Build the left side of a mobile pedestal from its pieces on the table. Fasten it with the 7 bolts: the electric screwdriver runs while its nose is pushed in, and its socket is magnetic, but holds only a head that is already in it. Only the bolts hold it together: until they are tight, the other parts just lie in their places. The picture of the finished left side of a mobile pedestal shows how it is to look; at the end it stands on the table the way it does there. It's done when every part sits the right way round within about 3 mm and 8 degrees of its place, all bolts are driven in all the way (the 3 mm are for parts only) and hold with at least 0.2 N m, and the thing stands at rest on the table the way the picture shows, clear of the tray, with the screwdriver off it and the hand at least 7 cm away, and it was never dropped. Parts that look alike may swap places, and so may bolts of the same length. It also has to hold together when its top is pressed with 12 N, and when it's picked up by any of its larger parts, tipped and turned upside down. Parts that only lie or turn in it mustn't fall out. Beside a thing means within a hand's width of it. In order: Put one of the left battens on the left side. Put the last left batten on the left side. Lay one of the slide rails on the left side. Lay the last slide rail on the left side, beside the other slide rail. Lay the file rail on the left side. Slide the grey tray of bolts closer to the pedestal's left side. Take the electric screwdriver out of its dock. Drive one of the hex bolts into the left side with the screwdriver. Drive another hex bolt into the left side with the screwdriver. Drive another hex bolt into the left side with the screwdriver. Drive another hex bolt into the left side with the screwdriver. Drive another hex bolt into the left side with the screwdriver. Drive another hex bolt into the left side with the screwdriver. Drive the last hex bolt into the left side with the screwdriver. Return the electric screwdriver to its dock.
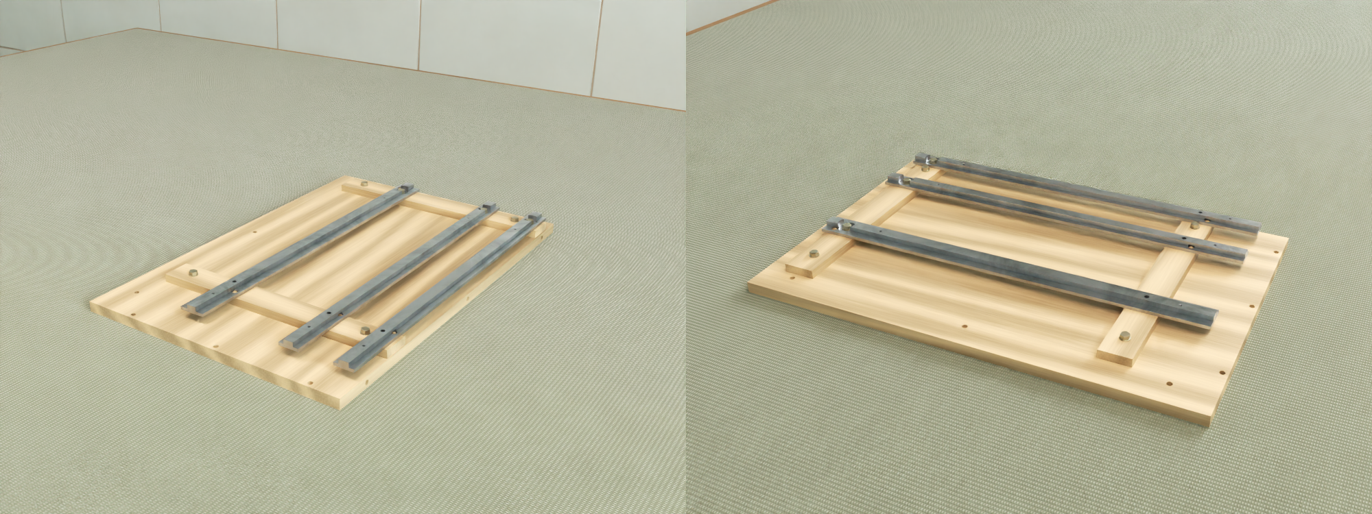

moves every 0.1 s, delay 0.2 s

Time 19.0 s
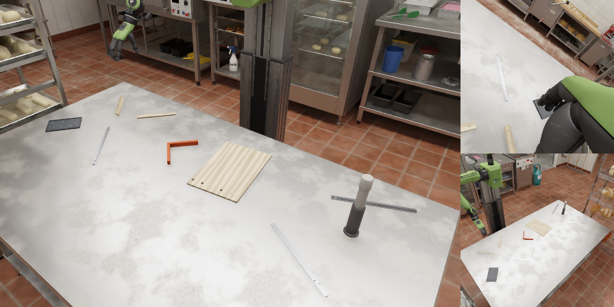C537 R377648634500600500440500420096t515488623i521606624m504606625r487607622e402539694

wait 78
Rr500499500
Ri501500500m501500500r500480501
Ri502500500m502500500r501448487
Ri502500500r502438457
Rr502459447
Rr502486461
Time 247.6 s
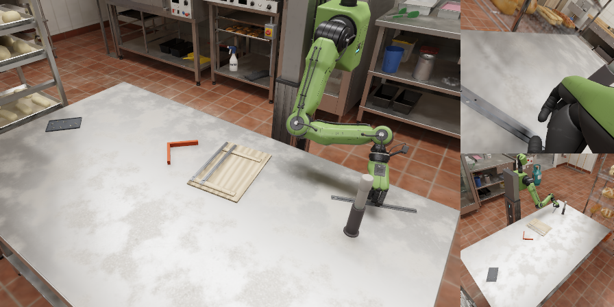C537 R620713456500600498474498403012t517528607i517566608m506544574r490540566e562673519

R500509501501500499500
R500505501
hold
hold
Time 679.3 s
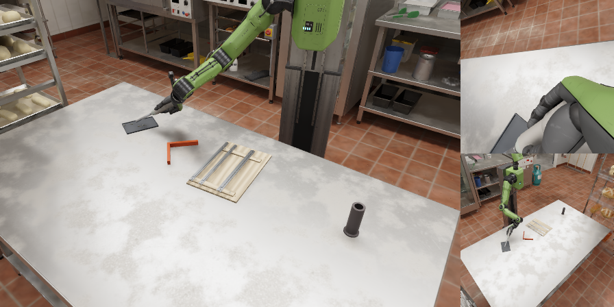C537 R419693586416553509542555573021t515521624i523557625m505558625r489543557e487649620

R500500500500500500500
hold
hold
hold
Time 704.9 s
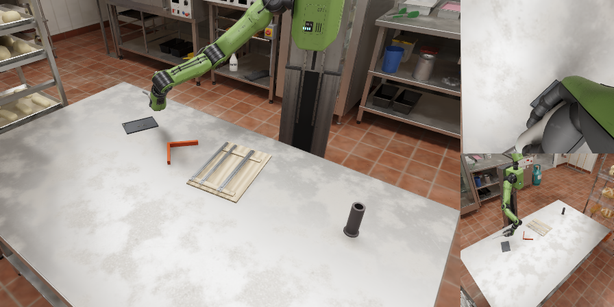C537 R410683594451523584505597477021t516522624i524557625m505559625r489543556e479640608

R499496501493515510500
R499496500493515509500i498492497
R499496500493515509500
R499495500494515510500
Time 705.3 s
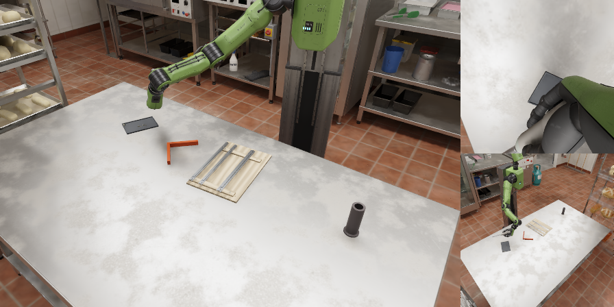C537 R410682595467525591486594469021t516522624i524557625m505559625r489543556e477638607

R499495500494515510500
R498495500494515510500
R497496500494515509500
R497496500494515509500
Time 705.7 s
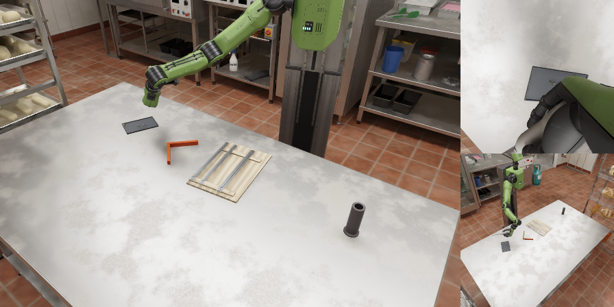C537 R410680595484530594465587466021t516522624i524557625m505559625r489543556e476637606

R498496500494515510500
R498496500494515510500
R497496500494515510500
R497496500494515510500
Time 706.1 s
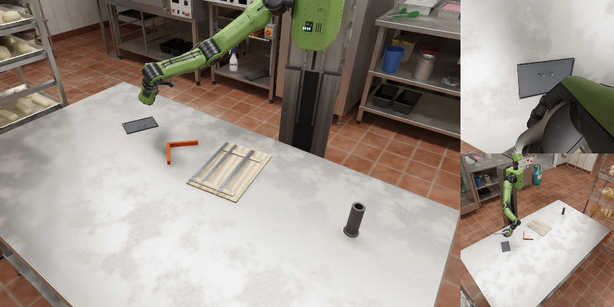C537 R410679595500538593447578468021t516522624i524557625m505559625r489543556e474634605

R497496500494515510500t499518495
R497496500494515510500m501491496
R497495500494515510500
R497495500494515510500
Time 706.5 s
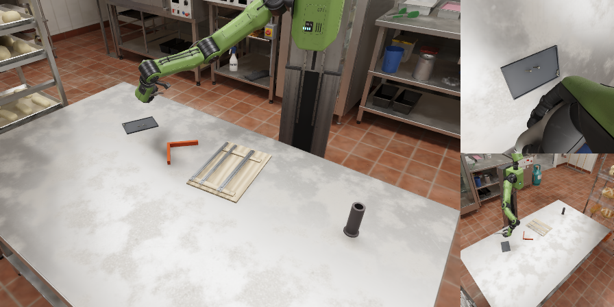C537 R409678595514546587430567476021t516522624i524557625m505559625r489543556e473632605

R497495500494516510500
R497496500495516510500
R497496499495515510500
R497496499495515510500
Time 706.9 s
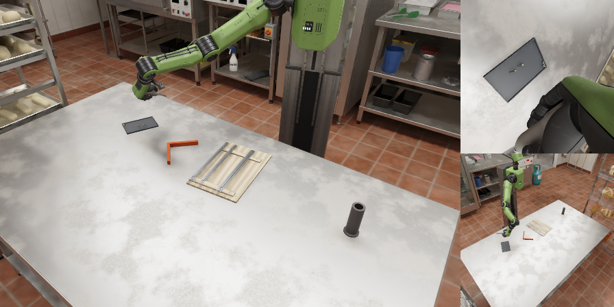C537 R408677594526556579417554489021t516522624i524557625m507559625r489543556e472630605

R497496500495515510500
R496496500495515510500
R496496500495515510500
R497496500495516510500
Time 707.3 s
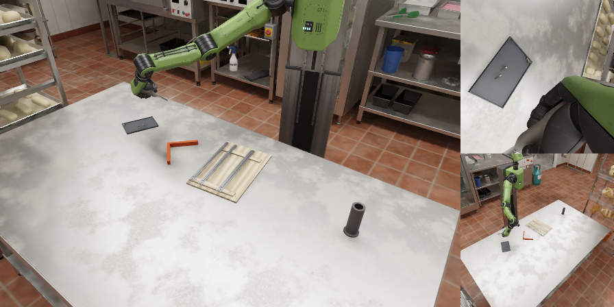C537 R406677594533566567409541505021t516522624i524557625m507559625r489543556e471629604

R497496499495516510500
R497496499495515510500
R497496500496515510500
R497496501496515510500m499490495
